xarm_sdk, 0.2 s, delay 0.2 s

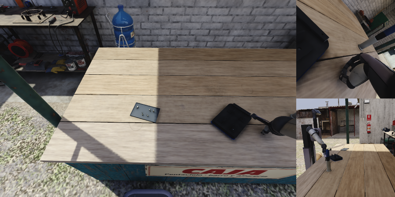R 411 -580 5, 0 0 -100, 50 -87 0, 0, tips 15 34 89, 16 46 90, 6 37 55, -8 35 49. Base. Head 0 50. Camera 127 -3 603, 64 0 -77, 0 -100 0
arm.set_servo_cartesian([411.3, -580.1, 5.1, 179.8, -0.1, 29.8])
arm.set_gripper_position(0)
arm.move_thumb(15.1, 34.0, 89.1)
arm.move_index(15.7, 46.0, 90.4)
arm.move_middle(5.8, 37.0, 54.9)
arm.move_ring(-8.2, 35.1, 48.7)
base.move(0.0, 0.0, 0.0)
head.move(0.0, 49.9)

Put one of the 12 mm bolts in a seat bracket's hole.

arm.set_servo_cartesian([411.4, -579.8, 18.6, 179.9, 0.0, 29.7])
arm.move_thumb(15.3, 35.4, 88.9)
arm.move_index(15.8, 44.0, 90.0)
arm.move_middle(5.8, 37.0, 55.8)
arm.move_ring(-8.2, 35.1, 49.6)
base.move(0.0, 0.2, 0.0)
